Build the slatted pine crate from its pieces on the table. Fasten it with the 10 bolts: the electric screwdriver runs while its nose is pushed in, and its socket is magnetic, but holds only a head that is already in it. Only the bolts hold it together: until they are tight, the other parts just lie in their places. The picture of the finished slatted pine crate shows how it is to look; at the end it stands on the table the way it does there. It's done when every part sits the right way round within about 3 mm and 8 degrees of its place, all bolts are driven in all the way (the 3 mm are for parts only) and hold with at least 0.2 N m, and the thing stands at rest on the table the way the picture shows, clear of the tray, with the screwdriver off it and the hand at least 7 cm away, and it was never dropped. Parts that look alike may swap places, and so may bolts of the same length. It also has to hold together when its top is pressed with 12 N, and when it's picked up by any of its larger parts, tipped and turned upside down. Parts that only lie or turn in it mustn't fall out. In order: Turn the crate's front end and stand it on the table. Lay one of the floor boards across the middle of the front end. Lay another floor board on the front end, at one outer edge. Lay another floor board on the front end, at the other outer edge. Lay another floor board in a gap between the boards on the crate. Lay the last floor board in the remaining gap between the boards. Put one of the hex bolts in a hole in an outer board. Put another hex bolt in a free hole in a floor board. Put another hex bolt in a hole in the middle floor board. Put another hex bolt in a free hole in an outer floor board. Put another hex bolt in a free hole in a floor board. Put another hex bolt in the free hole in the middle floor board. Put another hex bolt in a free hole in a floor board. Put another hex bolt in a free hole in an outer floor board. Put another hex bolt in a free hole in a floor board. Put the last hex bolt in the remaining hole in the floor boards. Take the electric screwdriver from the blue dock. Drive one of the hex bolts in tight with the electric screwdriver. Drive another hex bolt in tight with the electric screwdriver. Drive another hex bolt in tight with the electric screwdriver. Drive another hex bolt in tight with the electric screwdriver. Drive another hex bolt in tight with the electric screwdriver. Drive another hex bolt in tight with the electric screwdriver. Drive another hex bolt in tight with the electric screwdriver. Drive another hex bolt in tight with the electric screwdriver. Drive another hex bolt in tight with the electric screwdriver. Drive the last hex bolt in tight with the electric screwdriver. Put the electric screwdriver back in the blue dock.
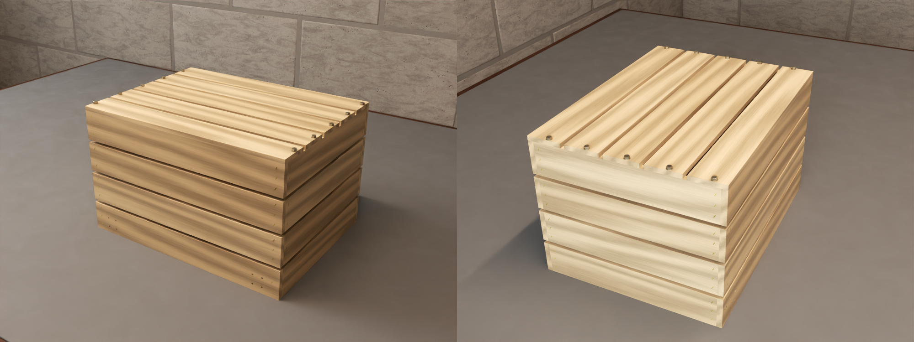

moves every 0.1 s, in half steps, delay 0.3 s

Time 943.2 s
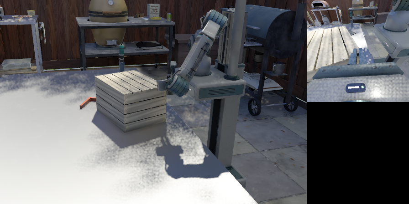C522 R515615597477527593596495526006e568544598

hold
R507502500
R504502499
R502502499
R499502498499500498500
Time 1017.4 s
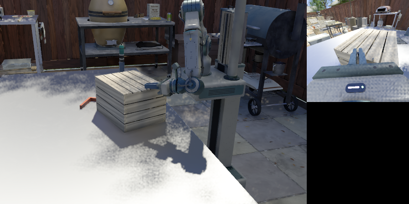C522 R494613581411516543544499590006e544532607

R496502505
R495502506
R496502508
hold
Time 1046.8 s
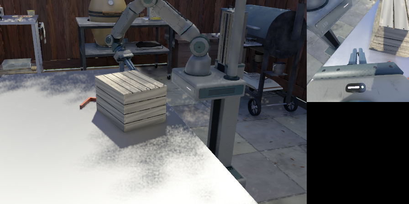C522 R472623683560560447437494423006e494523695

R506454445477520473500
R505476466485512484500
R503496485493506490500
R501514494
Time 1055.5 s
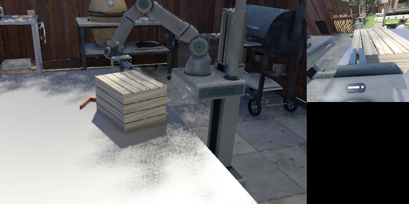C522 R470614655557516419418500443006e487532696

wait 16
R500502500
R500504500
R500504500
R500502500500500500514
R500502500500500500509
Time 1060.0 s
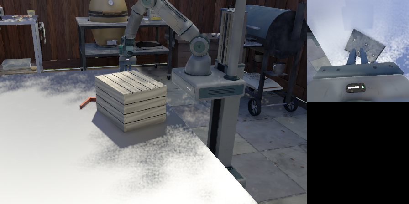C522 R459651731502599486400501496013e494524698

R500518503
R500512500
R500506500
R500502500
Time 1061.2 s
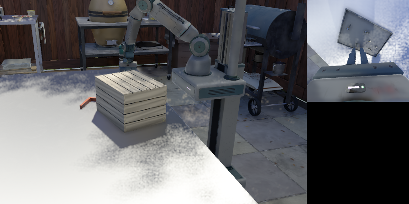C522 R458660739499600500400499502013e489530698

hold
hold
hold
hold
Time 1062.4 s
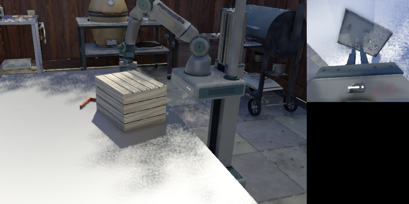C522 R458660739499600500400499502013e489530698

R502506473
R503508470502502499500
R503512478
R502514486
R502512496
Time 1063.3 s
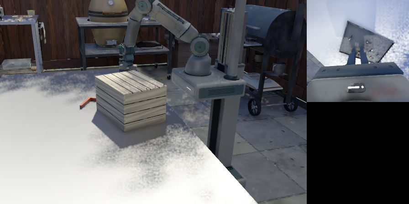C522 R459664733500600500400500503013e488530694

hold
hold
hold
hold
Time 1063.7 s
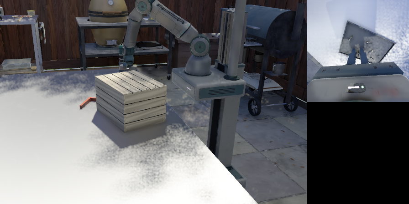C522 R459664733500600500400500504013e488531695

hold
hold
hold
R500502500500500500487
hold
hold
R498502501
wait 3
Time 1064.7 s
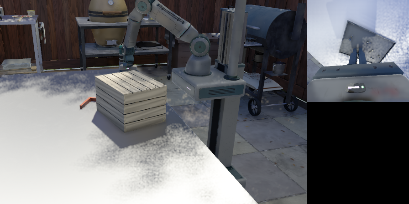C522 R459664733500600500400500504006e488531695

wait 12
R498498501
R498488501
R502474496498500501500
R504458479492498499500
R506448458480496497500
R509446433466492495500e529466505
R513446415457490493500
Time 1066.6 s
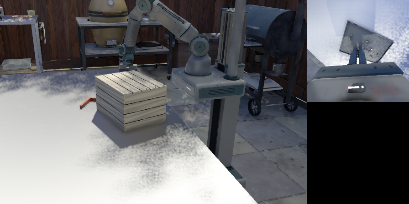C522 R459662733499600500400499504006e489529694

R513442405452490494500
R510436402451490492500
R513438405451488492500
R513438405451488492500
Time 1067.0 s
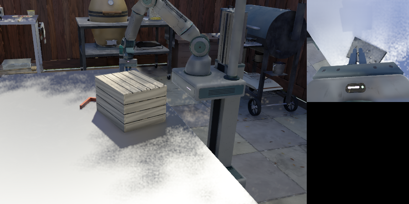C522 R461650719502598478400502498006e495522695

R513436405450490490500
R513432402450490488500
R514434403450490488500
R513434405452490486500
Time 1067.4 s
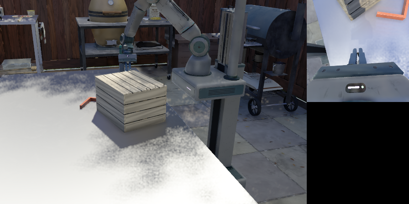C522 R463637698509584446401504489006e500517698

R511434406452490486500
R510434407453490485500
R508436411455490484500
R509444423459490486500
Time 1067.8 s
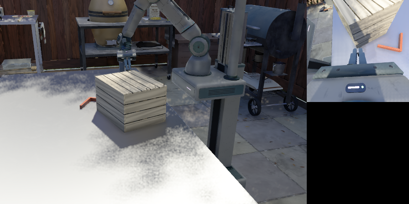C522 R465623678520559422402506480006e500517699

R510460440466494488500
R508480458476496491500
R505502476486498495500
R502514489493498498500
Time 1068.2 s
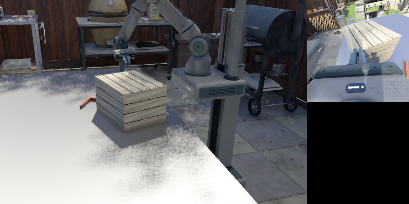C522 R467609659531529409405507470006e497520699

R501516494
R500512497
R500508500
R501504502
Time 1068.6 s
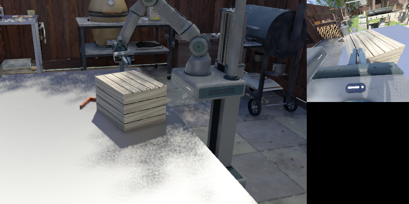C522 R468608653534516407406507467006e494524699

hold
R500500500
hold
hold
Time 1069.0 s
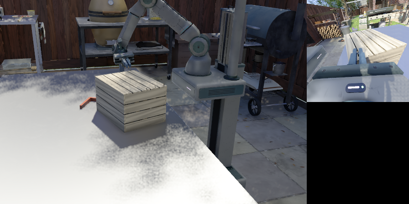C522 R468610652534516407406507467006e493525699

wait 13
R495500496
R490502493
R480502487
R474500482
R474500482
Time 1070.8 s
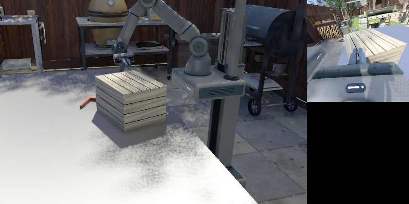C522 R467610652534516407406507467006e493525699

R481500485
R486502491
R492506496
R496506498
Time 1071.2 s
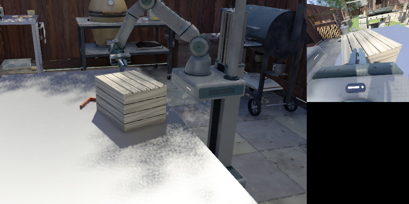C522 R462610649534516408406507466006e491528698

R499504498
R500502500
hold
hold
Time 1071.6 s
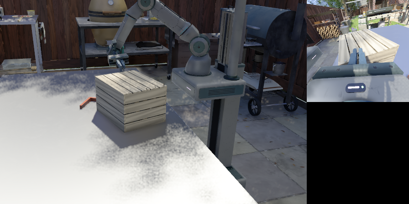C522 R460611648534516407406507467006e490529697

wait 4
R500502500
R500506500
R500508500
R500506500
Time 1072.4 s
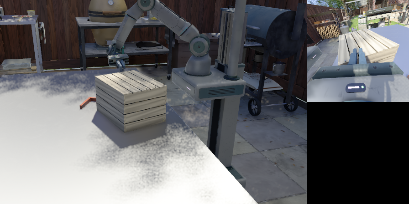C522 R460611648534516407406507467006e490529697

R500506500
R500508500
hold
hold
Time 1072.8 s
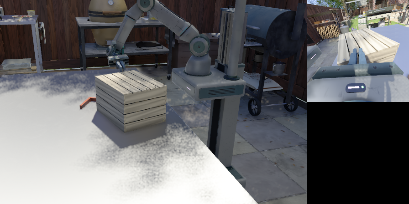C522 R460613648534516407406507467006e489530697

R500506500
R500504500
hold
R500504500501500502500
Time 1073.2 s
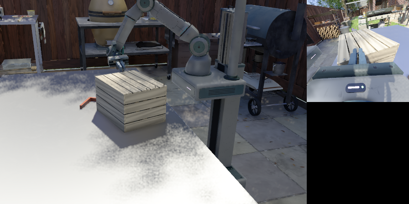C522 R460613648534515407406507466006e489531698

hold
hold
Re502500509
hold
hold
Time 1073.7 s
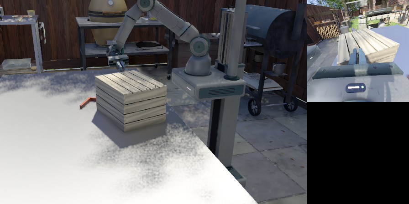C522 R460613648534515407406506466006e489530698

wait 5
R502502499
hold
R499504498
R496502498
R497502500
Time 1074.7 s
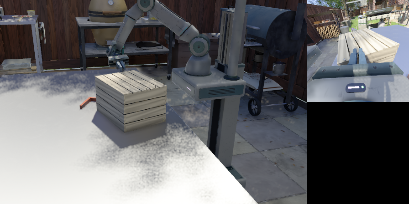C522 R460613648534516407406506467006e489530699

R500502503
hold
R504504502
R504502502
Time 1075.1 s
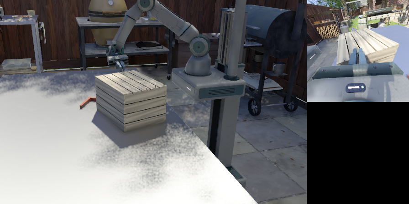C522 R460613648534516407406506466006e489530699

R504502499
hold
R502502496
R501502494
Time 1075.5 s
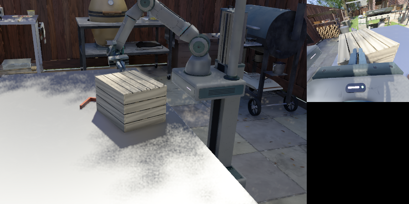C522 R461613648534516407406506467006e489530699

R498502494
R498502494
R496502495
R496502498
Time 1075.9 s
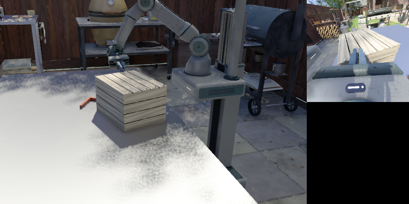C522 R461613648534516407406507466006e489530699

R496502498
R496502501
R497502502
R498504504
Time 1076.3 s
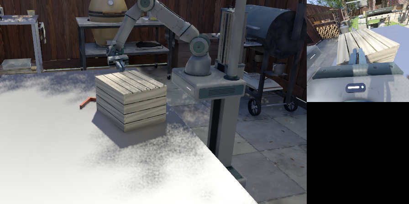C522 R460613647534516407406507466006e489530698

hold
R501502504
R499502506
R499502506
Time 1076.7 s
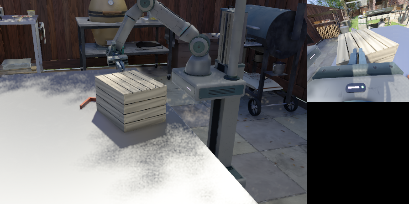C522 R460613647534515407406506466006e489531699

R502504503
R504502502
hold
R503502500
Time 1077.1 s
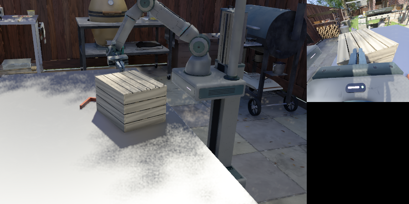C522 R460613648534516407406506466006e489531699

R504502499
hold
R503502498
R503502498
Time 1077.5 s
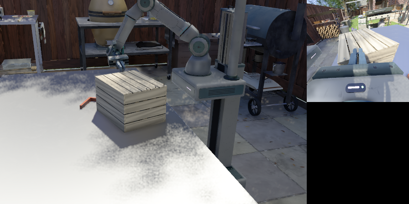C522 R460613649534516407406506467006e489530699

R502502496
R504502495
R501502494
R500502493
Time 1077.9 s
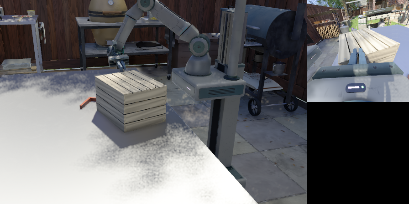C522 R461613648534516407406507467006e489530699

hold
hold
R498502497
hold
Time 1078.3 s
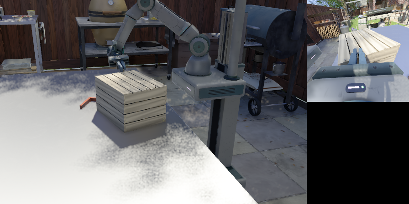C522 R461613647534516407406507466006e489530699

R496502498
R496502498
hold
R496502498
hold
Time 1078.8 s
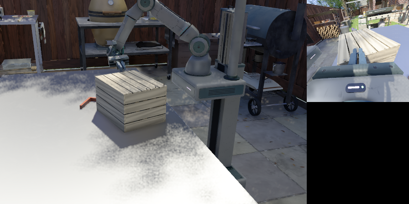C522 R461613647534516407406507466006e489530698

R496502501
hold
R497502502
R500504503
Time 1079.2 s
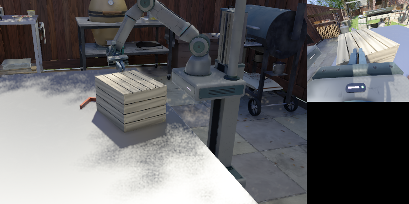C522 R460613647534516407406507466006e489530698

R501502504
R499502506
hold
R501504502
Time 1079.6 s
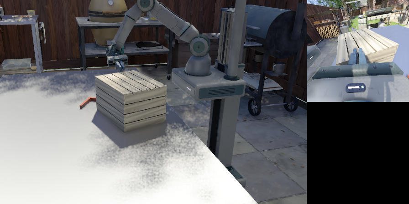C522 R460613647534516407406506466006e489531699

R502502503
hold
R502504503
R503502500
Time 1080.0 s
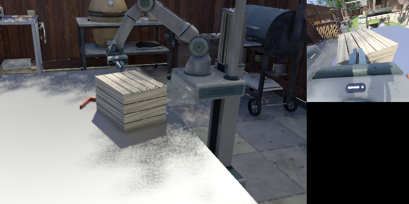C522 R460613648534516407406506466006e489531699

R504502502
hold
R504502499
hold
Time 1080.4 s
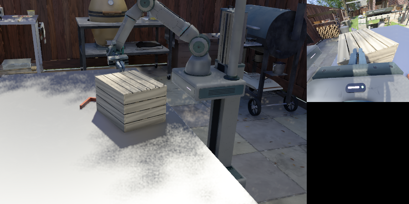C522 R460613648534516407406506467006e489530699

R503502498
hold
R502502496
R504502495
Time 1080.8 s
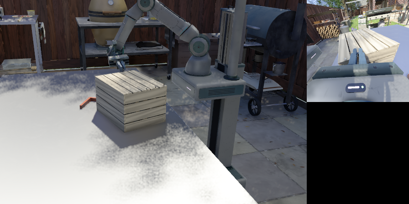C522 R461613649534516407406506467006e489530699

R501502494
R499502496
R498502494
hold
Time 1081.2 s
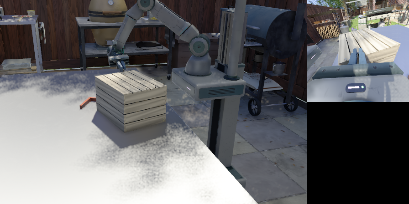C522 R461613648534516407406507467006e489530699

R496502495
R496502498
R496502501
R496502501
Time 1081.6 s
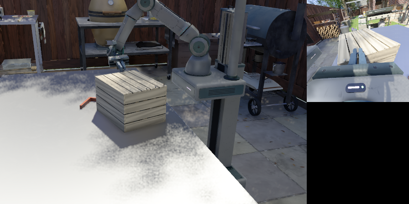C522 R461613647534516407406507466006e489530699

R498502504
hold
R500502500
hold
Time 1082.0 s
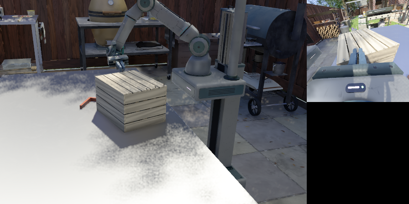C522 R460613647534516407406507466006e489530699

R500502500
R502504499
hold
R500502500
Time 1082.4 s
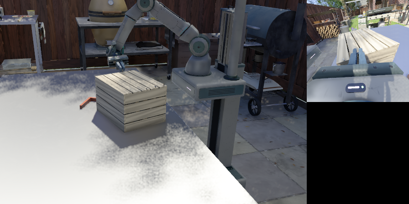C522 R460613648534516407406507466006e489531699

R500502500
R500504500503500500500
R500504500
R500502500
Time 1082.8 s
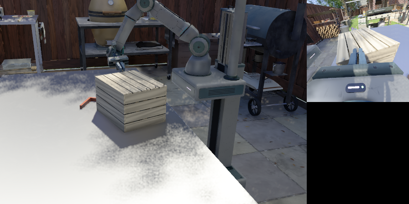C522 R460614648534516407406507466006e489531699

R500502500501500502500
R500504500
hold
R500506500
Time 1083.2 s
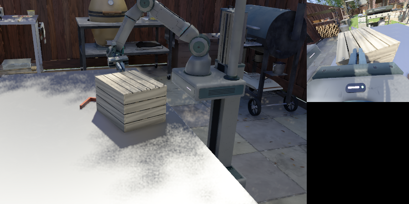C522 R460614648534517408406507467006e489531698

hold
R498504501503500500500
hold
hold
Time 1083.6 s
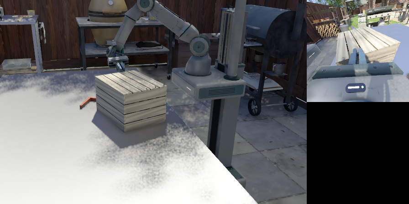C522 R460615647534517408406506467006e488531698

R500502500
R500500500500500500500
hold
hold
